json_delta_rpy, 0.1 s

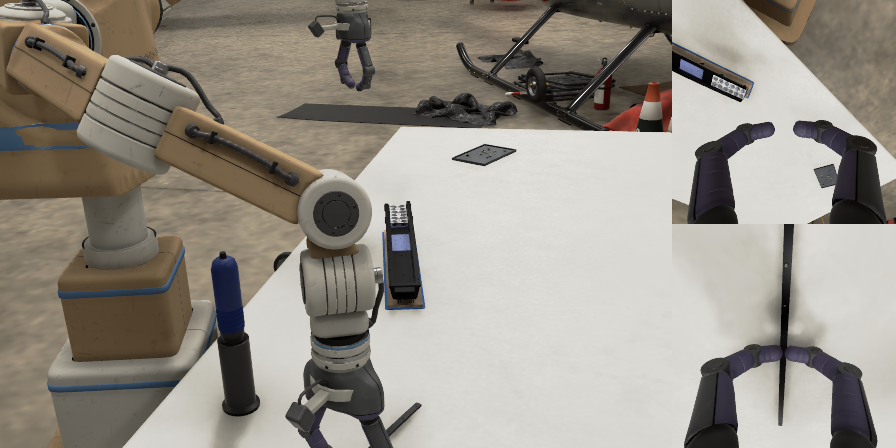R 383 -549 6, -1 0 -100, -81 59 1, 2, tips 0 -10 130, 0 9 130. L 431 237 262, 0 0 -100, -44 90 0, 19, tips 0 18 129, 0 -17 131. Base. Camera 395 -1204 558, -1 93 -37, 100 -1 -6

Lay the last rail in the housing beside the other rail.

{"right": {"position": {"x": -0.1, "y": 0.1, "z": 3.5}, "grip": 0.00}}
